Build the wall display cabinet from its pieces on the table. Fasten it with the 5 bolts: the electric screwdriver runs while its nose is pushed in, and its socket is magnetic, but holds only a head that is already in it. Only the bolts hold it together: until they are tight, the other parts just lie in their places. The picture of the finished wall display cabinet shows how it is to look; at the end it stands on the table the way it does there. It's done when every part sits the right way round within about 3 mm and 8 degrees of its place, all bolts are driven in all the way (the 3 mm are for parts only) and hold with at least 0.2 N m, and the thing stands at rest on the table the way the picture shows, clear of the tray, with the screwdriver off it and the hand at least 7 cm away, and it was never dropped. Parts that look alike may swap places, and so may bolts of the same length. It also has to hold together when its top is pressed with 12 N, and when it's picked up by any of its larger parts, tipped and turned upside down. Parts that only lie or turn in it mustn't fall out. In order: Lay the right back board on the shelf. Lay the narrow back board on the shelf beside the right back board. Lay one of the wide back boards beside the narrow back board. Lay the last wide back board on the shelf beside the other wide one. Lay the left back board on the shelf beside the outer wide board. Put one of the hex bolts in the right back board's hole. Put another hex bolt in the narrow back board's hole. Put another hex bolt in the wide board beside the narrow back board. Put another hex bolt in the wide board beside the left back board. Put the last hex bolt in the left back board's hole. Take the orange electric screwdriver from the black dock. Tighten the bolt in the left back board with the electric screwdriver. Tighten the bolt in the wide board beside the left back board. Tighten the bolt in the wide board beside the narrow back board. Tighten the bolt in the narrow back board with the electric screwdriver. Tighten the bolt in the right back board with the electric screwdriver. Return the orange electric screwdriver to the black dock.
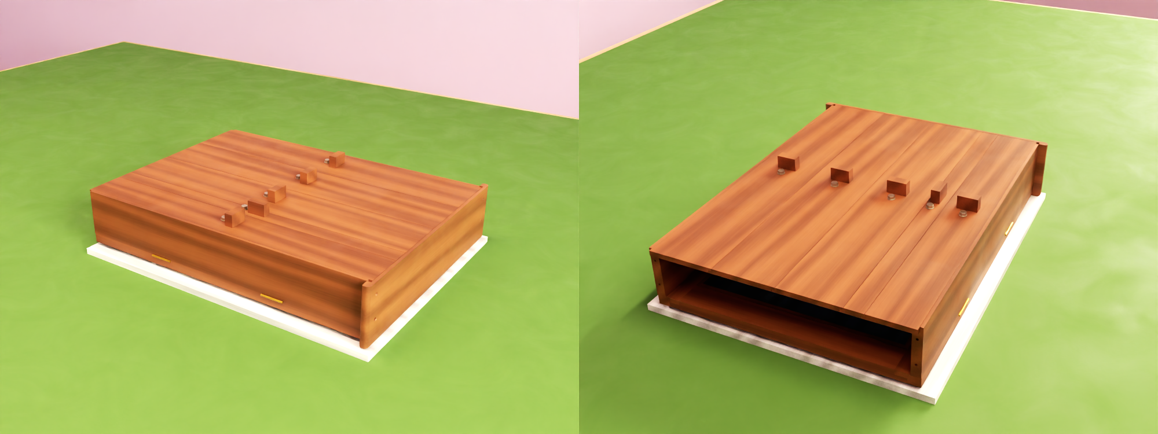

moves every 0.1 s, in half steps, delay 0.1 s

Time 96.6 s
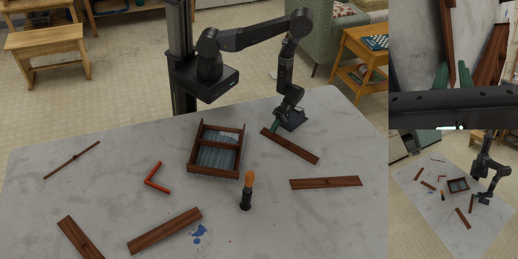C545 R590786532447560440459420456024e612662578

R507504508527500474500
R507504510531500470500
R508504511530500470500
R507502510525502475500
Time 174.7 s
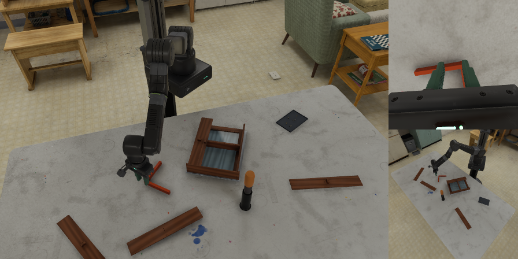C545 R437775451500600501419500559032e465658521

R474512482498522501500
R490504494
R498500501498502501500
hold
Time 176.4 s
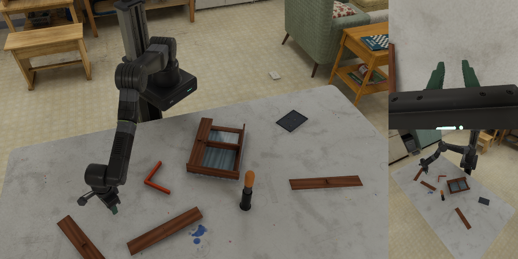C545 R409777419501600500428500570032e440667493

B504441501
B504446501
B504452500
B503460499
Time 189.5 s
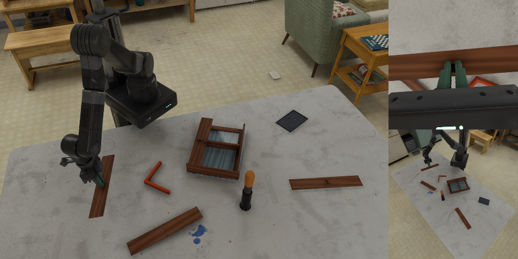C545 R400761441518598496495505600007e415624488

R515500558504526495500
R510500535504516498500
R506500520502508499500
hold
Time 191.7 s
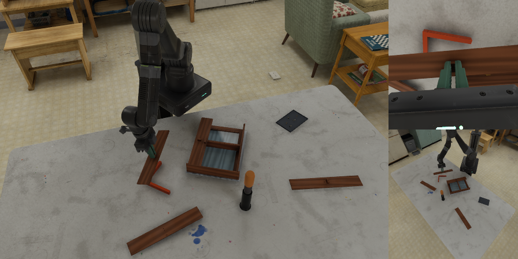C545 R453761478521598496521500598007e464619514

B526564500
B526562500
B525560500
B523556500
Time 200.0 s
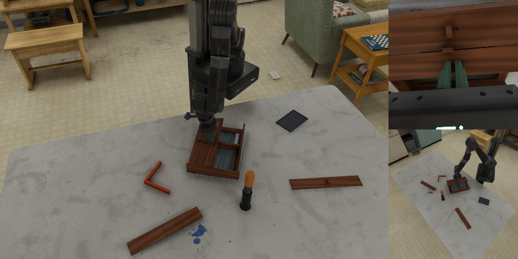C545 R515772507521598496521500598007e525627535

R496502502500500504500
R499502503502500512500
R501502502503500519500
R501504502504500520500
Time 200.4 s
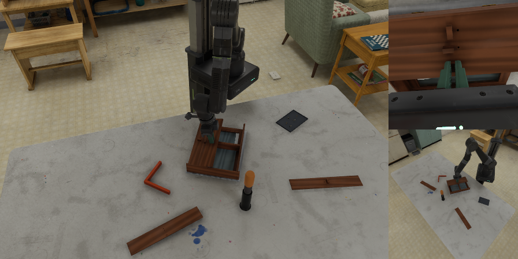C545 R515773507515599497521500598007e526627535

R501506502503500519500
R501504502502500517500
R501504502502500512500
hold
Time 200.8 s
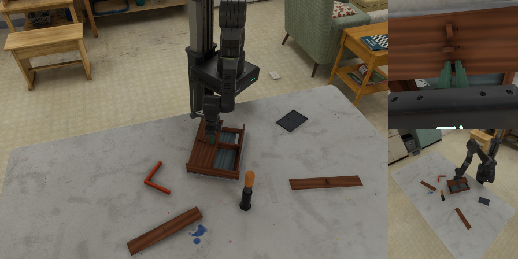C545 R515774507502600499521500598007e533628533

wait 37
R501500502500500500515
hold
hold
hold
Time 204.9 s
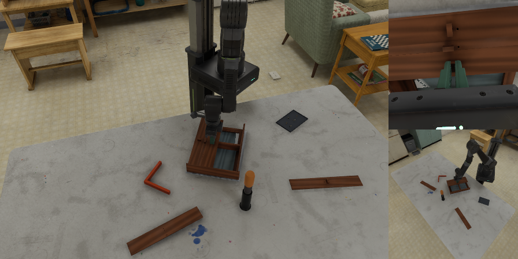C545 R515774507501600500521500598007e534628533

hold
hold
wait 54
R499492503
R501482502
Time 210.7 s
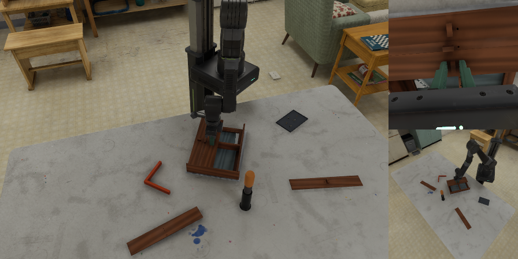C545 R515774507501600500521500598022e534628532

R511468499500496500500
R521460493500492500500
R543462483500482500500
R565470477500472500506
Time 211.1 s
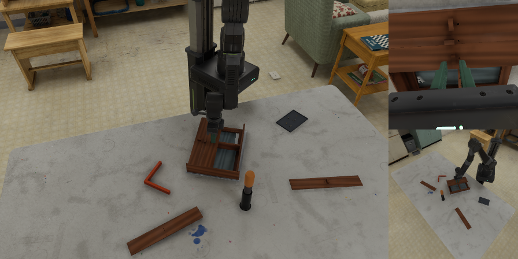C545 R517768507501600500518500598022e536624536

R584482471500466500500
R595490465500462500500
R595494462500460500500
R594496463500460500500
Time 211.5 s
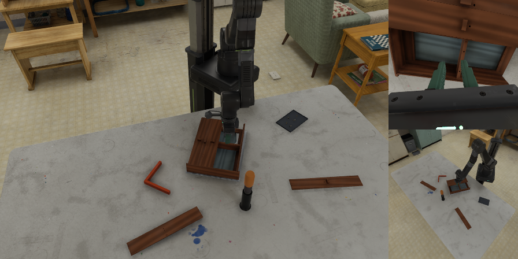C545 R534764500500600500494500600028e548622538

R594498463499460498500
R595500465499460498504
R593502466499460498500
R593502466500460500500
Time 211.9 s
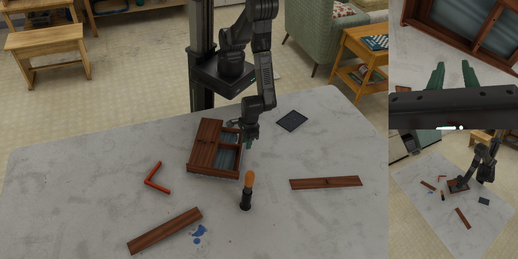C545 R555763491500600500464500593032e561625537

R593504466500460500500
R594506468499460498500
R594508468499460498500
R593508466499460498500
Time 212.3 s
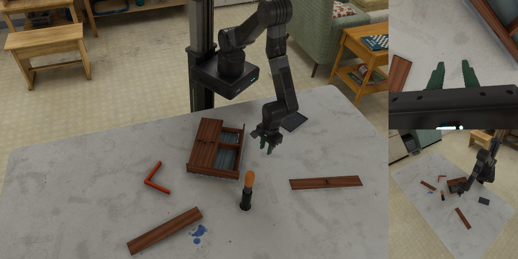C545 R576765483500600501437500578032e573630536

R594510463500462500500
R593512466500462500500
R593514466499460498500
R593516466499460498500
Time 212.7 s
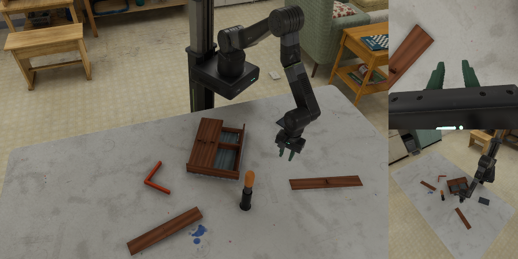C545 R596767475500600501417499556032e584638534

R596518467499462498500
R596518464497460499500
R594518463497460499500
R591518467500462500500
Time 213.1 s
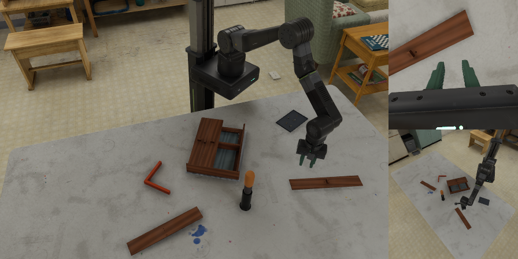C545 R617772467500600501404500528032e595650532

R581518470500466500500
R570518474499470498500
R550514482499478498500
R528508489499488498500
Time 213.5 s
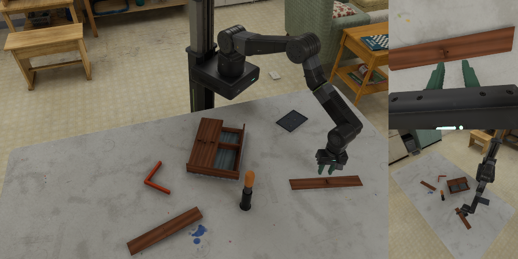C545 R636776460500600501400500502032e604666530

R513502495499494498500
hold
hold
hold
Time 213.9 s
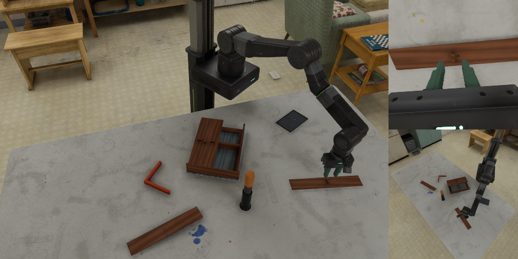C545 R640777458500600501400500495032e606670530

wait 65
R499504503
R501518502
R500534500
R500544500
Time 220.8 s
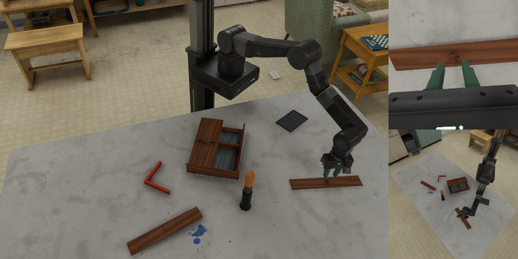C545 R640779458501600501400501495032e606671530

R499540503
R501526502
R499512503
hold
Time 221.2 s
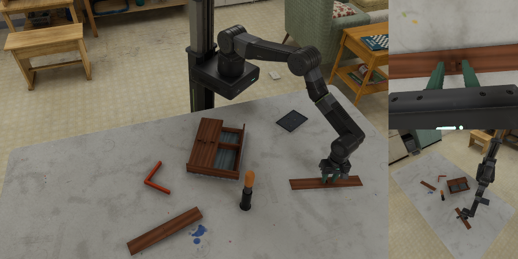C545 R640787458500600501400501495032e607678529

hold
hold
R501498502500500500468
hold
hold
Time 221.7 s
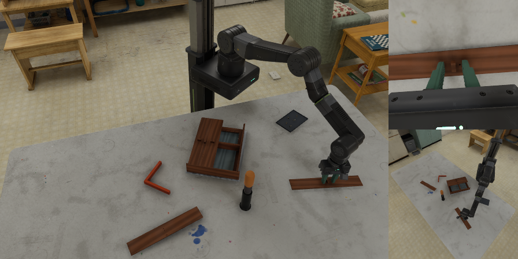C545 R640788458501600501400501495032e607678529

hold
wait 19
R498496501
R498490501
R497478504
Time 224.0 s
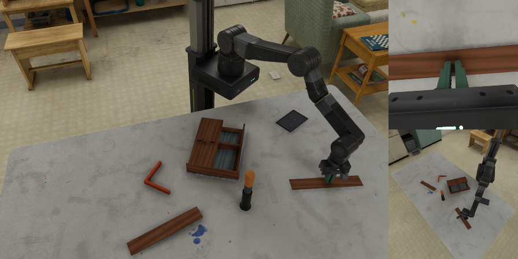C545 R640788458501600501400501495007e607678529

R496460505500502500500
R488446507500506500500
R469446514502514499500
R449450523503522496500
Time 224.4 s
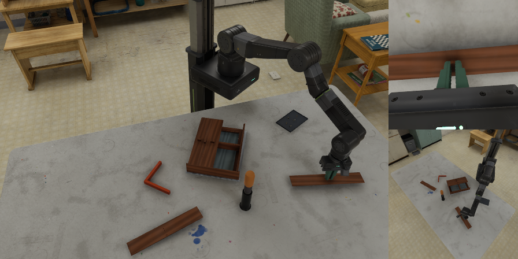C545 R639781459501600501400501497008e606671530

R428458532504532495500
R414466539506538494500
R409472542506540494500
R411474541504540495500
